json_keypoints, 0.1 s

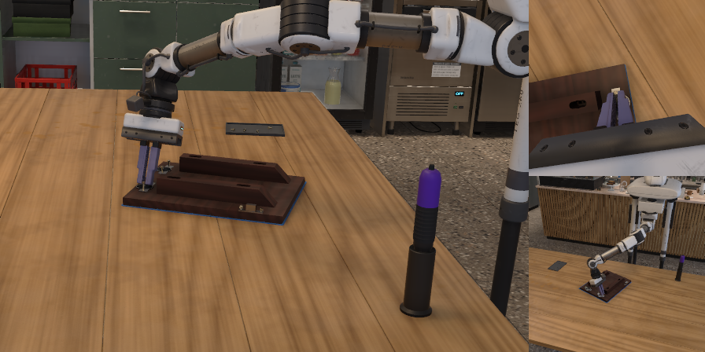R 868 -194 39, 15 36 -92, 95 -31 3, 6. Base. Camera 886 1453 591, -14 -94 -31, -99 14 5
{"arm": {"points": [850.1, -237.2, 148.8, 856.0, -189.5, 38.1, 880.7, -197.6, 39.0]}, "base": [0.0, 0.0, 0.000]}

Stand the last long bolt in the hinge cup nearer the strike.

{"arm": {"points": [849.1, -236.9, 148.0, 857.8, -190.2, 37.4, 876.8, -196.5, 38.0]}, "base": [0.0, -0.1, 0.000]}
